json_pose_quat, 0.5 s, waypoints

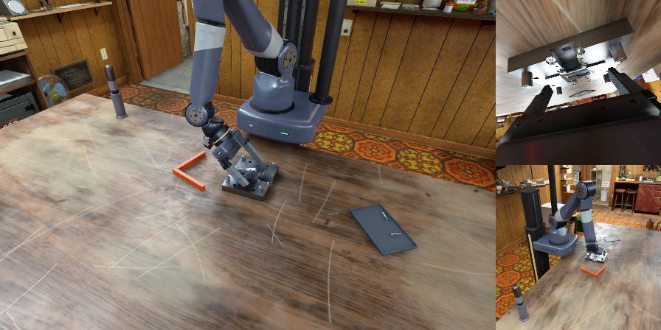R 369 53 801, -3 71 -71, -100 -5 0, 110. Base. Camera 984 309 1318, -73 -32 -60, -41 91 2
{"arm": {"position": [0.369, 0.053, 0.801], "rotation": [0.264, -0.669, 0.637, 0.277], "gripper": 0.110}, "base": [0.000, 0.000, 0.000]}

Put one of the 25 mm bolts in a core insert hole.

{"arm": {"position": [0.370, 0.066, 0.832], "rotation": [0.272, -0.709, 0.594, 0.265], "gripper": 0.100}}
